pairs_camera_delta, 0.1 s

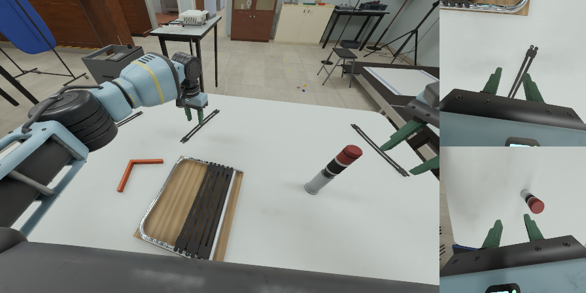R 351 18 278, 0 65 76, -26 -74 62, 46. L -102 -112 610, 0 64 76, -89 -34 29, 45. Base. Head 5 50. Camera 511, 0 -65 -76

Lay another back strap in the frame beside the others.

R: position x=+0 y=+0 z=+0 | L: position x=+0 y=+0 z=+1 rotation rx=-0.2 ry=+0.0 rz=+0.0 | base forward=+6 left=+32 turn_left=-1.7
